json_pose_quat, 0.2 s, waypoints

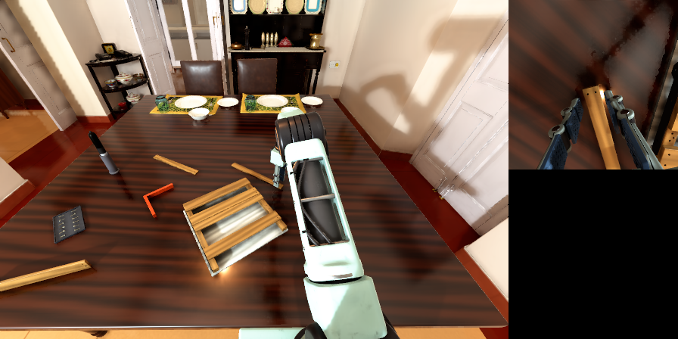R 674 12 42, 0 0 -100, -82 57 0, 39. Base. Camera 4 134 689, 76 -1 -66, -1 -100 0
{"arm": {"position": [0.674, 0.012, 0.042], "rotation": [0.000, -0.462, 0.887, 0.001], "gripper": 0.039}, "base": [0.000, 0.000, 0.000]}

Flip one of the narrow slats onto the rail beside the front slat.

{"arm": {"position": [0.694, 0.041, 0.042]}}
